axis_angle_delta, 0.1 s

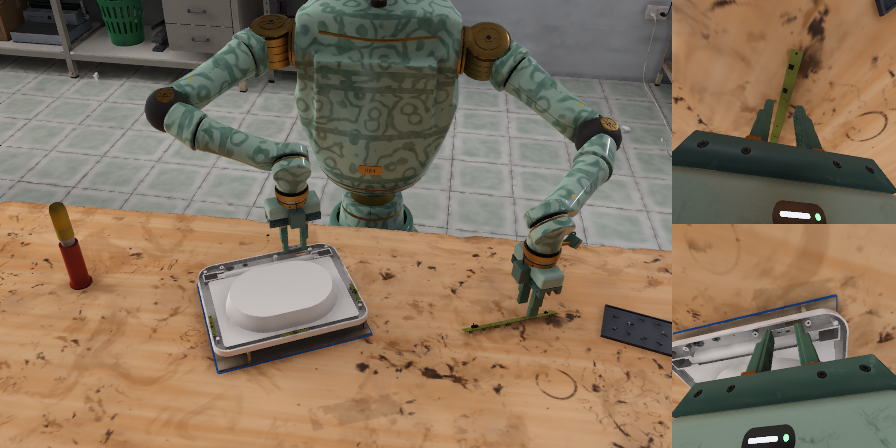R 413 -146 70, 0 0 -100, -43 90 0, 30. L 514 349 44, 0 0 -100, 93 37 0, 29. Base. Camera 1470 75 937, -79 -10 -60, -12 99 0

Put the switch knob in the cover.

right position: -0.1 0.2 -0.3; rotation: 0.01 0.13 0.99 0.3; gripper: 2.7
base: 0.0 0.0 0.0
